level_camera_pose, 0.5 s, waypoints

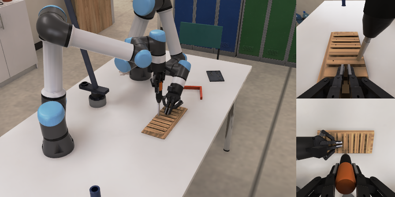R 41 814 1451, 2 100 0, -47 1 -88, 33. L 93 973 1473, -36 64 -68, -88 0 47, 8. Camera 1013, -1 52 85, 100 2 0
R510703613502600500453501412033 L523743618464564432412500547008

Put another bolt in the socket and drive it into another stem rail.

R510704614502600499453501412015 L523745618464565433412500547009
